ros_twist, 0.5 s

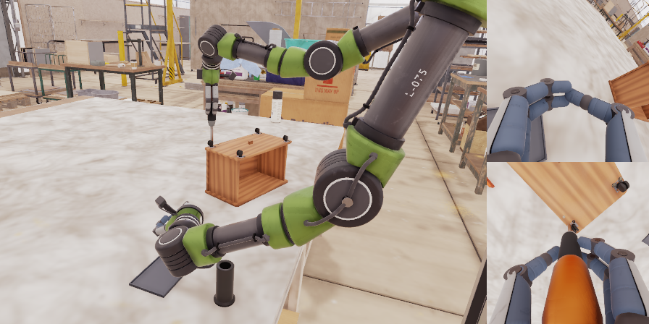R 784 -176 307, 1 0 -100, -68 73 -1, 19, tips 0 -17 144, 12 21 146, -12 16 146. L 638 195 96, 82 -40 -42, -16 -86 49, 0, tips 0 5 129, 12 -4 130, -12 -4 131. Base. Camera 69 776 565, 48 -80 -35, -85 -53 4

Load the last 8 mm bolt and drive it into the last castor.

right_twist: {linear: {x: 0.001, y: 0.000, z: 0.009}, angular: {x: 0.00, y: 0.00, z: 0.00}}
right_gripper: {position: 0.029}
right_thumb: {thumb_x: 0.000, thumb_y: -0.029, thumb_z: 0.008}
right_index: {index_x: 0.000, index_y: 0.028, index_z: 0.006}
right_middle: {middle_x: 0.000, middle_y: 0.026, middle_z: 0.006}
left_twist: {linear: {x: 0.001, y: 0.000, z: 0.000}, angular: {x: 0.00, y: 0.00, z: 0.00}}
left_gripper: {position: 0.000}
left_thumb: {thumb_x: 0.000, thumb_y: 0.000, thumb_z: 0.000}
left_index: {index_x: 0.000, index_y: 0.000, index_z: 0.000}
left_middle: {middle_x: 0.000, middle_y: 0.000, middle_z: 0.000}
cmd_vel: {linear: {x: 0.000, y: 0.000}, angular: {z: 0.000}}
